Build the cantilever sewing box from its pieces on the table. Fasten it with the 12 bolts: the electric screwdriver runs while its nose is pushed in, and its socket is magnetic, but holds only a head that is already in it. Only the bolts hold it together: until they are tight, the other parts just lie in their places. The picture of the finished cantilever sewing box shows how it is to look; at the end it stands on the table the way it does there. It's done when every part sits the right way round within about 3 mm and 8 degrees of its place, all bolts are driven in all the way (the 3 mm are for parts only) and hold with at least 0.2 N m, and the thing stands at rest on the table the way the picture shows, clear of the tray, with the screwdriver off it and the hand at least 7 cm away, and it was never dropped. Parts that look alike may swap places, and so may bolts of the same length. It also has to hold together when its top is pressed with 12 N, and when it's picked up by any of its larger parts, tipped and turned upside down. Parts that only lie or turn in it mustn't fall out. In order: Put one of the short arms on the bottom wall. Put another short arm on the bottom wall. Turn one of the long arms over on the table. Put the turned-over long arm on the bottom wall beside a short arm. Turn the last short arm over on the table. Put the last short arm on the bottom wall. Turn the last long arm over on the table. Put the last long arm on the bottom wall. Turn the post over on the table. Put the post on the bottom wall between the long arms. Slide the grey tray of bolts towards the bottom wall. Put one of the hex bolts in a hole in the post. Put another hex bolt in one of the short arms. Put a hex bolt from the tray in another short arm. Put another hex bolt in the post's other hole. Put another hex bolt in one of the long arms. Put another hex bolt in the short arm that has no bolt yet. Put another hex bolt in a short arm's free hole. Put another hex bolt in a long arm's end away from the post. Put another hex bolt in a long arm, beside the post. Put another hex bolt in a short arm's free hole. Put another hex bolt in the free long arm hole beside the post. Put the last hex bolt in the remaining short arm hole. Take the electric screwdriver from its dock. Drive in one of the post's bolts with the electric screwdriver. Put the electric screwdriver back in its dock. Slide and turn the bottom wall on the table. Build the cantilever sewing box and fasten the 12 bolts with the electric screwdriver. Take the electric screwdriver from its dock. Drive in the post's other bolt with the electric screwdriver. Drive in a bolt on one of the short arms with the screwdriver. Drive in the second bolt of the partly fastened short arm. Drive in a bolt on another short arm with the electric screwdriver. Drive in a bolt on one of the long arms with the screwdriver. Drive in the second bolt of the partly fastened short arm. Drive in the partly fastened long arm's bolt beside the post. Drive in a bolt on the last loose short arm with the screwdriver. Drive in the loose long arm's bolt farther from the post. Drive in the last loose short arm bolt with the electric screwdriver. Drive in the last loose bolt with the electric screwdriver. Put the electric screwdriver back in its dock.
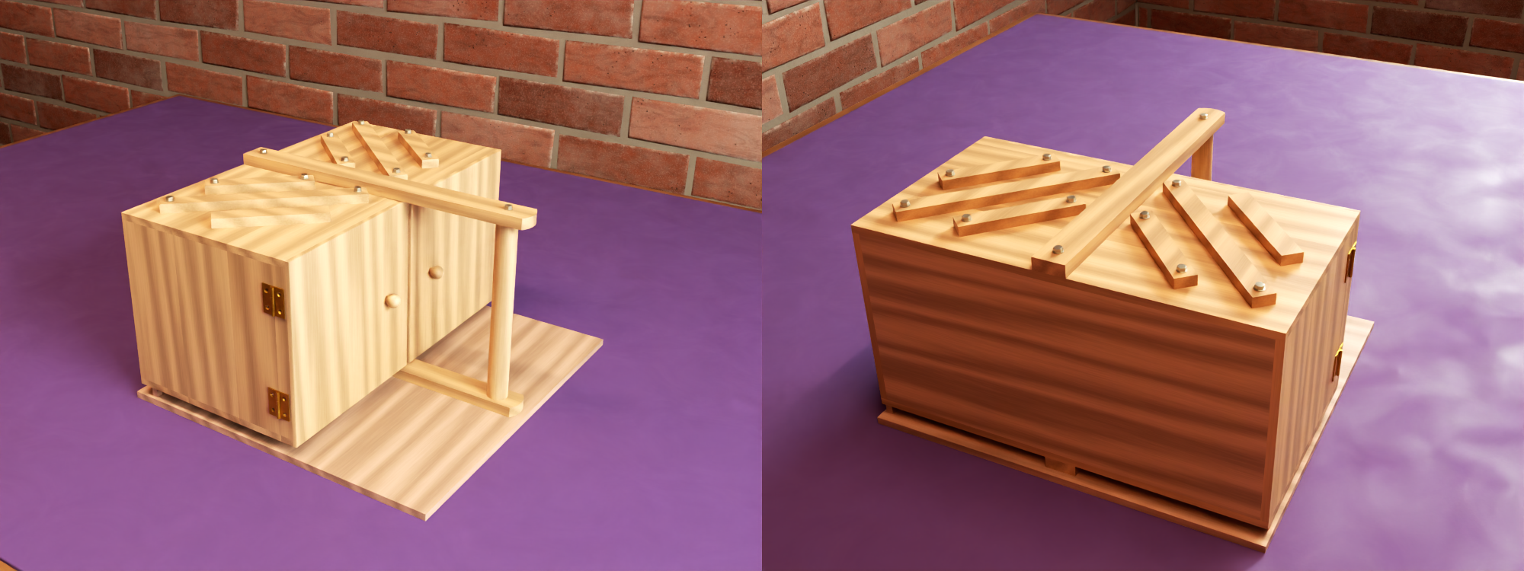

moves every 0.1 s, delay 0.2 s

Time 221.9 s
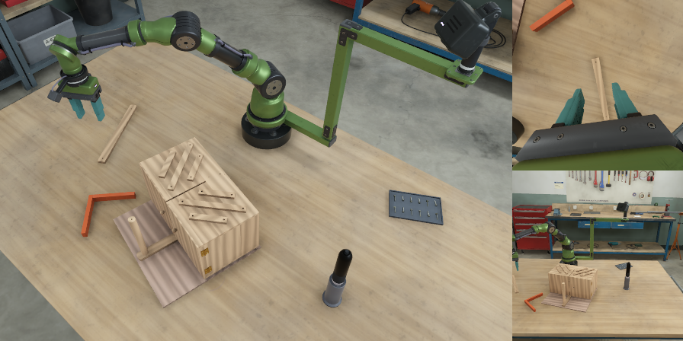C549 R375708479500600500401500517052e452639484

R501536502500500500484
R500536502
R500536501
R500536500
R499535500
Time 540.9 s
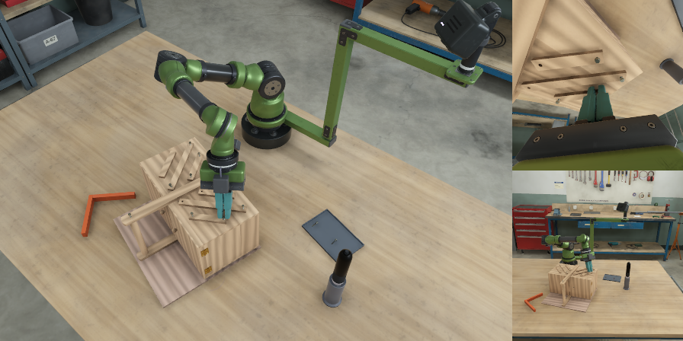C549 R478701389499594467600500495006e441659475

hold
R500502499
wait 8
R500502499500500500514
R500501499500500500507
hold
hold
R500500499
hold
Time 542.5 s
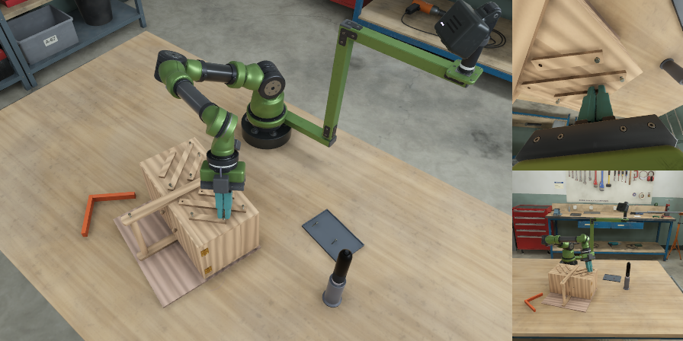C549 R478701389499594467600500495008e441659475

hold
hold
R500500500
hold
hold
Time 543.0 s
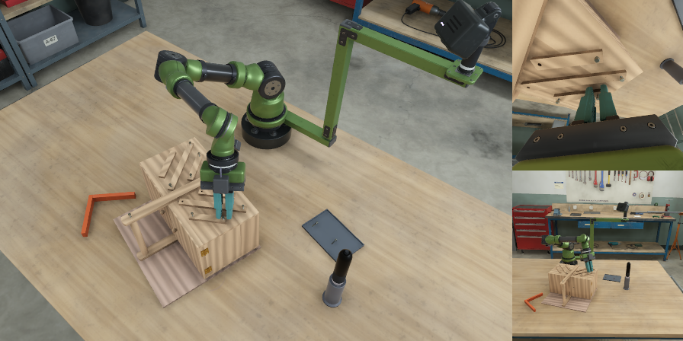C549 R478701389499594466600500495013e441659475

hold
hold
hold
hold
hold
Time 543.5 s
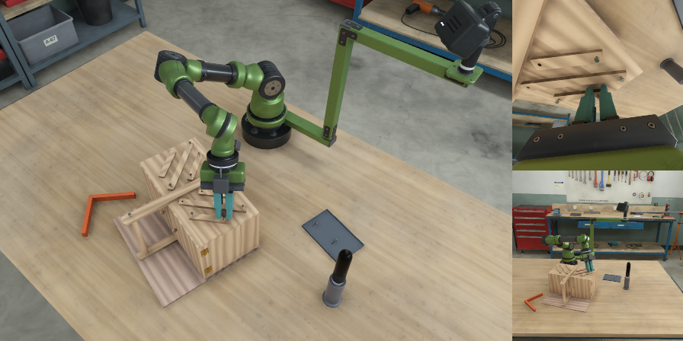C549 R478701389499594466600500495013e441659475

hold
hold
hold
hold
hold
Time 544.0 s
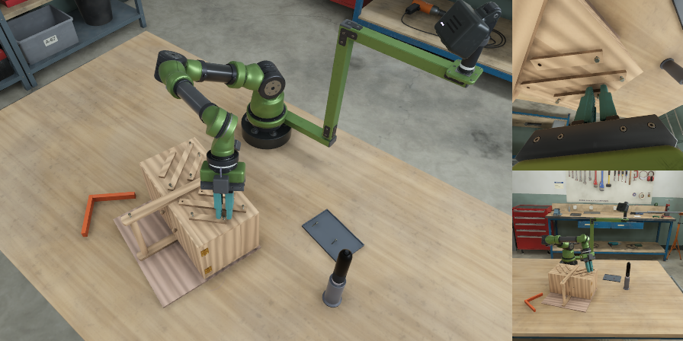C549 R478701389499594466600500495013e441659475

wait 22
R500499500
R500497500
R501493501500499500500
R501488501501498500500
R503484502504494500500e506492496
R507481503507490500500
R511482504509485501500
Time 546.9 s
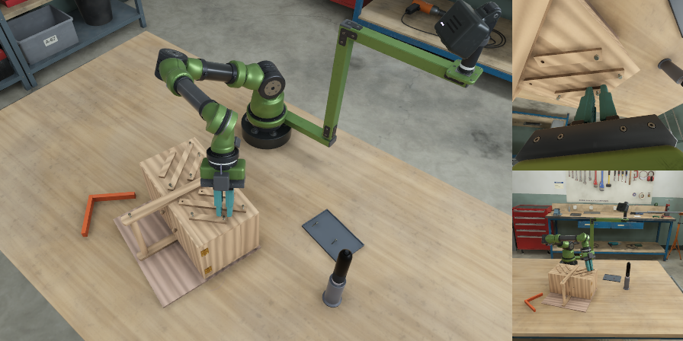C549 R478698389499594467600500496013e442658475

R515486505512480502500
R518491506513478503500
R521496507514477504500e524488481
R523500508514477505500
R526503508513476506500
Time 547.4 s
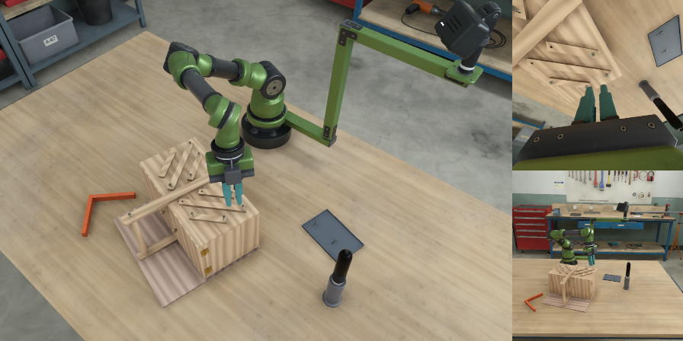C549 R486690392504599488595500531013e454648467

R529506509512476507500
R531508510511477509500
R531511509511477510500e531495481
R532514508510476511500
R532517507509476511517
